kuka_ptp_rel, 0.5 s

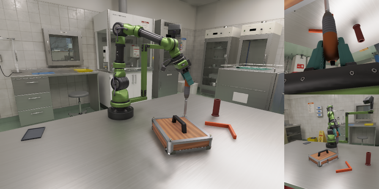R joints -19 -2 5 114 8 51 -54, 350 219 252, 30 41 -86, -80 60 0, 30. Camera 826 -476 386, -76 60 -25, 62 79 1

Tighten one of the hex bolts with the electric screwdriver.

PTP_REL {A1 0.00, A2 0.17, A3 -0.01, A4 0.56, A5 0.49, A6 -0.81, A7 -0.14}
GRIP(19.9)
